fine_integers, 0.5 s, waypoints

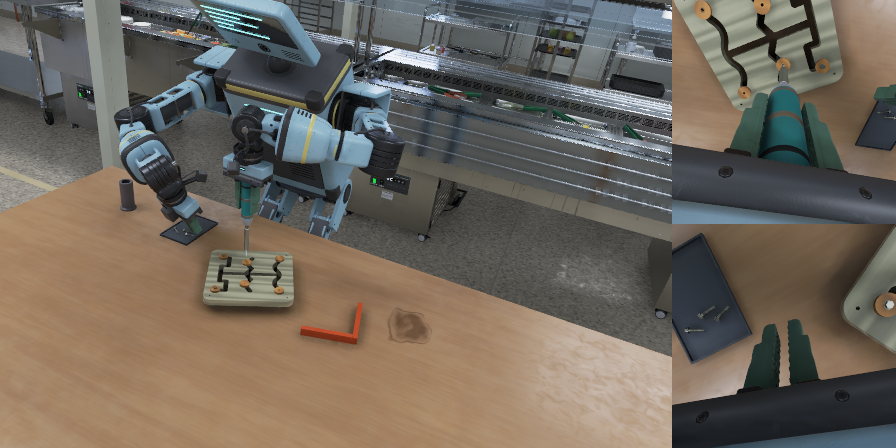R 490 -26 87, -44 12 -89, 25 97 1, 10. L 501 143 213, 0 0 -100, -4 -100 0, 30. Base. Camera 1470 762 838, -81 -32 -50, -42 90 11
49029,-2613,8677,-3354,-26522,-938,966,50142,14311,21302,-31369,684,-76,3007,0,0,0

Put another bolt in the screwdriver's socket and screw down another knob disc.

45849,-9352,8117,8327,-29293,305,966,50024,14273,20540,-31380,62,-111,137,5,-8,-1
